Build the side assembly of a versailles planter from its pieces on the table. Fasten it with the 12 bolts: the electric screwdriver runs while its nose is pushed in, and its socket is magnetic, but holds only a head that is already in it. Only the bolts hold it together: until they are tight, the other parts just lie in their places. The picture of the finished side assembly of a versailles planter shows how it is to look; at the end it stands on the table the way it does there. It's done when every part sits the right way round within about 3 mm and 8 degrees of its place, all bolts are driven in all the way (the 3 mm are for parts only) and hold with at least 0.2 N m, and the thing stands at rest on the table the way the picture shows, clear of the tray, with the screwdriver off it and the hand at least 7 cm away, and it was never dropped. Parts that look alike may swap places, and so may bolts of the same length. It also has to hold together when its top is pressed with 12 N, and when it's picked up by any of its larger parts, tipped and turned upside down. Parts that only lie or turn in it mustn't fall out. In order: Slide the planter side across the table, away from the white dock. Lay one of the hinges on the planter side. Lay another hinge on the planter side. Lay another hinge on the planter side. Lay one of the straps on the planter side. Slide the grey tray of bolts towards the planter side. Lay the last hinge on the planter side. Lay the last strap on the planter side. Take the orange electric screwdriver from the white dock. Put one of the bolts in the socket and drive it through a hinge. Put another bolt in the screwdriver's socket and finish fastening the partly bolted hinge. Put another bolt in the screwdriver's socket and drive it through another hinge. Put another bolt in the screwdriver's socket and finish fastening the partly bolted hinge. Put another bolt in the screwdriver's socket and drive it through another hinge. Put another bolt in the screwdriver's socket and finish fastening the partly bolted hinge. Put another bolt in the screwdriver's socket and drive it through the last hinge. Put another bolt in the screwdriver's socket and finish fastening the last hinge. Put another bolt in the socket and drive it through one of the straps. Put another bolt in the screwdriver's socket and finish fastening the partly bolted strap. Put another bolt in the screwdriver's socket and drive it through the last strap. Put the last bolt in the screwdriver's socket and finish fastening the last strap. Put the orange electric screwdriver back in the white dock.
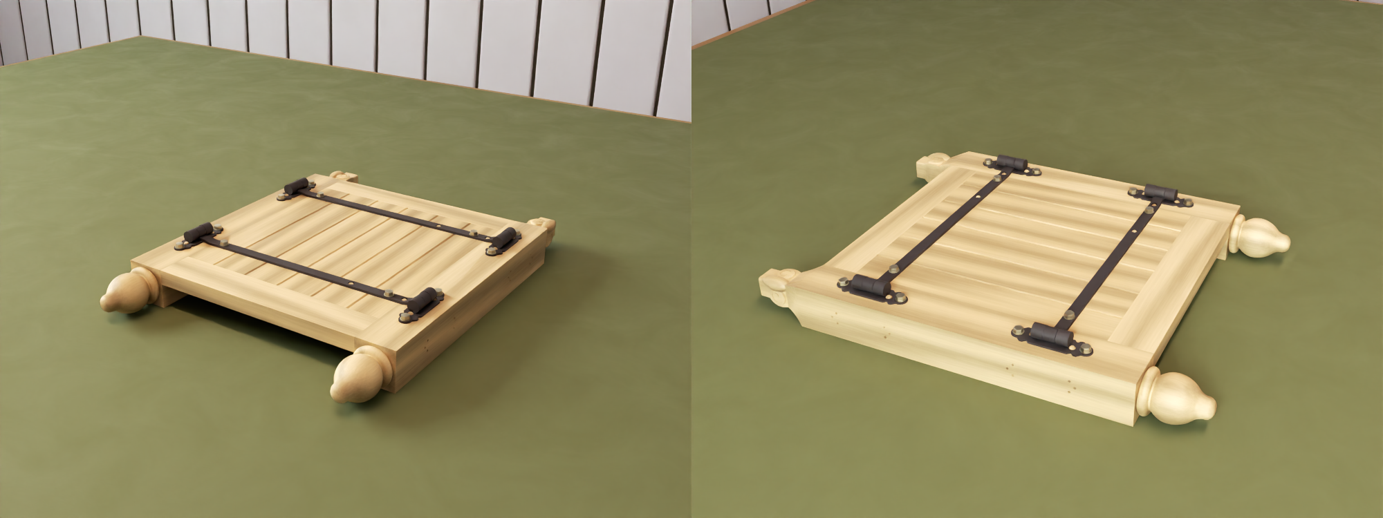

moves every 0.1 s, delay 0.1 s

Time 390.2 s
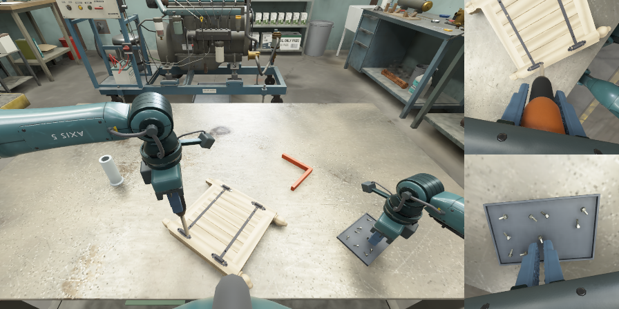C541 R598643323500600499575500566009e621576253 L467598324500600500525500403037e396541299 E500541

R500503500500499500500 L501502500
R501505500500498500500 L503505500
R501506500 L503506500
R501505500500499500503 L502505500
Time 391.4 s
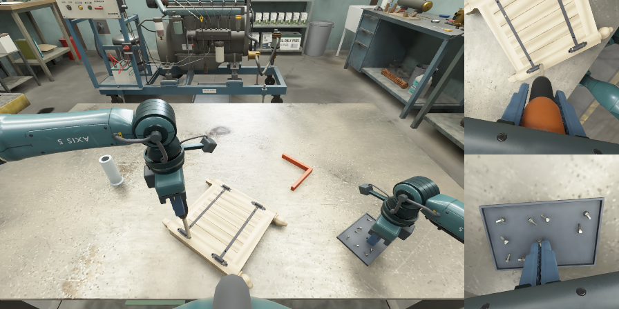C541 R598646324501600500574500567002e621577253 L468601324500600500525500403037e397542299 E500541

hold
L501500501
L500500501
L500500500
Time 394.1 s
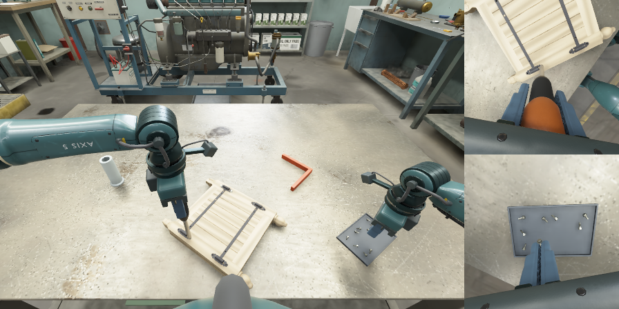C541 R592633324495600501571503571002e622574254 L468603324500600500525500403037e397543300 E500541

R449498504504488514500
R448499505505488514500 L500505500
R448500505505489514500e487520507
R448499505506490514500
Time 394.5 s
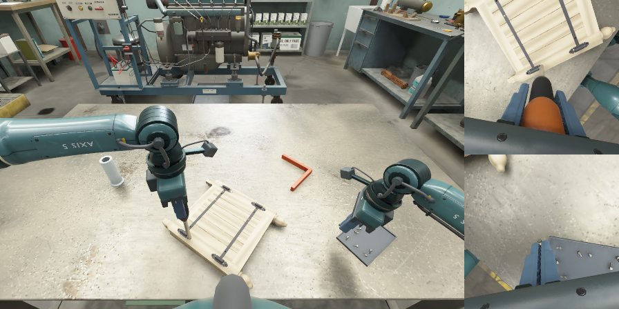C541 R571631327476597504557510582002e618579257 L468604324500600500525500403037e397543300 E500541

R449498504507490513500
R450498504507489513500
R449499503507489513500
R449498504508490513500 L500505500
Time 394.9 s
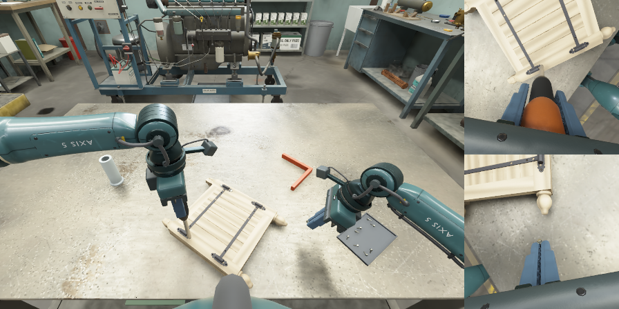C541 R552630328460591508543511590002e612586260 L468603324500600500525500403037e397543300 E500541

R449497504509491513500
R450497505509491513500
R451499505509492511500
R454502505507494509500e474518506
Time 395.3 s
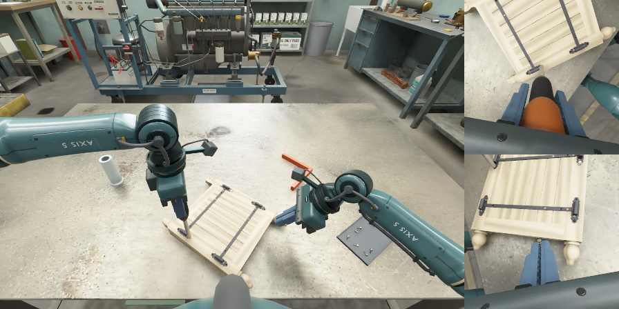C541 R527629331440579511525506597002e603594263 L468603324500600500525500403037e397543300 E500541

R458505505505496506500
R462509505503498504500
R466511506 L500505499
R469512505
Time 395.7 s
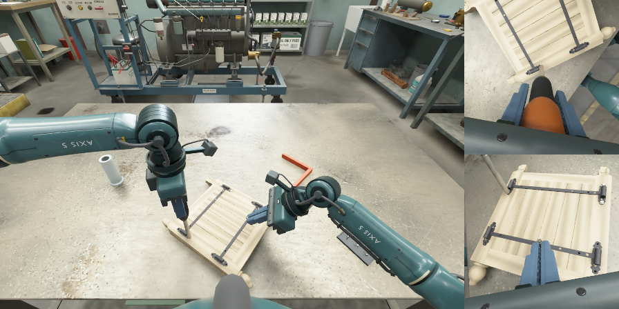C541 R508631333431572513518500598002e592600266 L468603324500600500525500403037e397543300 E500541

R476511504
R485510503
R494509502 L500505500
R498508501
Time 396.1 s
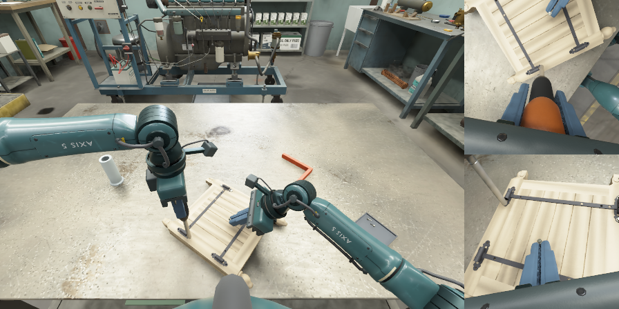C541 R498635335431571513518500598002e584603270 L468603324500600500525500403037e397543300 E500541

R500507500
hold
hold
L500505500
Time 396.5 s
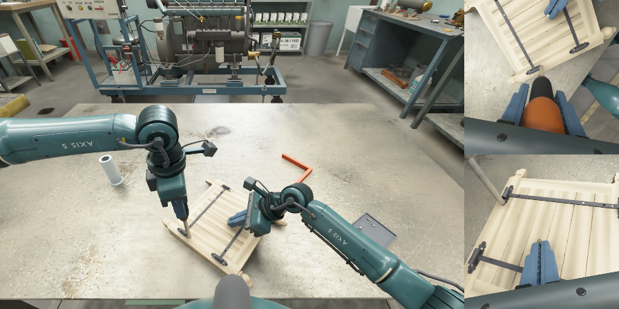C541 R497637335431571513518500598002e583603269 L468603324500600500525500403037e397543300 E500541

hold
hold
hold
hold
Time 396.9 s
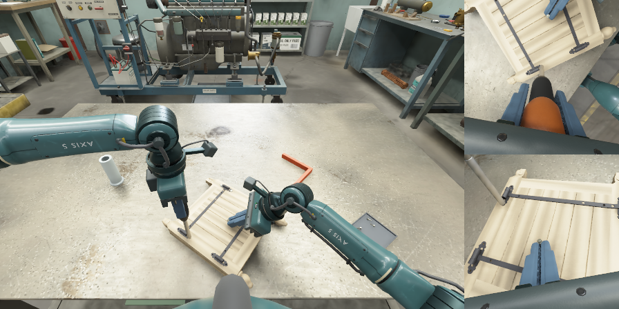C541 R497637335431571513518500598002e583603269 L468604324500600500525500403037e397543300 E500541

hold
hold
hold
hold
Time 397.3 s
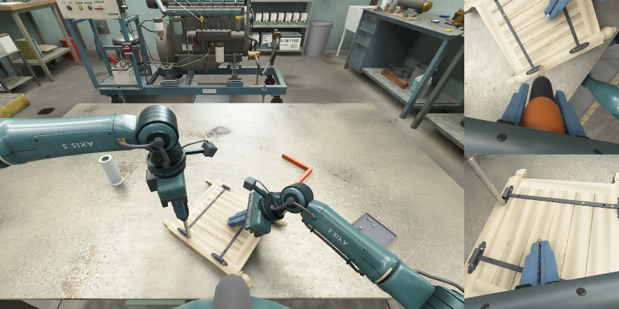C541 R497637335431571513518500598002e583603269 L468604324500600500525500403037e397543300 E500541

hold
hold
hold
hold
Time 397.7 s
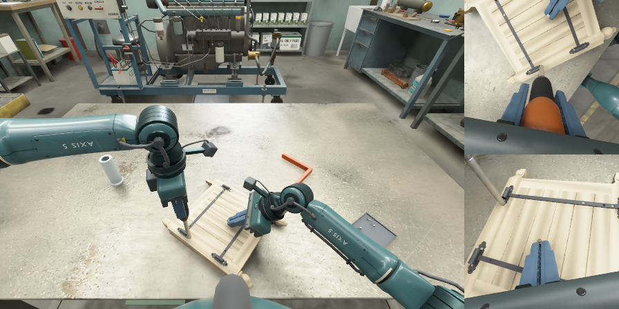C541 R497637335431571513518500598002e583603269 L468604324500600500525500403037e397543300 E500541

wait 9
L500502500
L500498500
L500495500
L500494500
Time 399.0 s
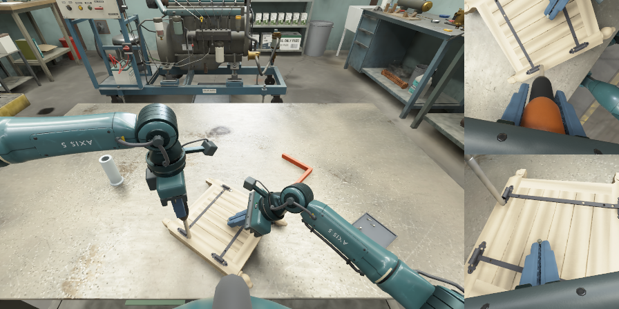C541 R497637335431571513518500598002e583603269 L468603324500600500525500403037e397543300 E500541

L500488500
L501483500
R505500498 L503484500
R511496496500500500500 L508485500
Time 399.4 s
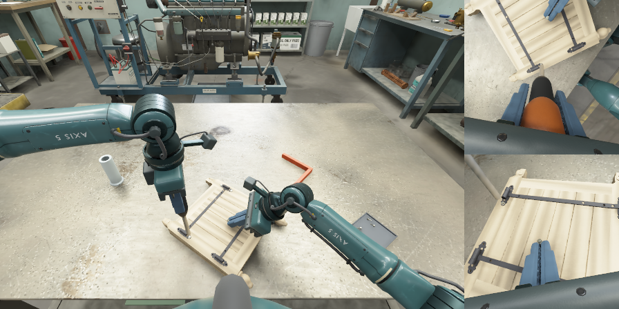C541 R497637335431571513518500598002e583603269 L468598324501600500525500403037e397541300 E500541

R519490493501500503500 L514480499
R526485489501500506500 L520473499e517484510
R534485487502500511500e529496471 L527471498
R538487486503499516500 L533471497
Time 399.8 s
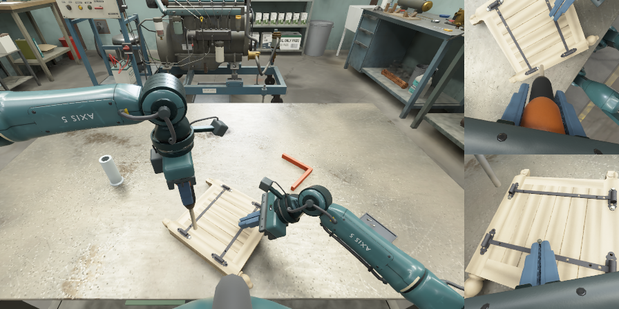C541 R507633331427567514519499598002e591602264 L475589324500600500525500403037e401537302 E500541

R540490485503499519500 L538478497
R541489484503500521500 L542486497
R540490484503500520500 L545495496
R537491486503500519500 L546500496
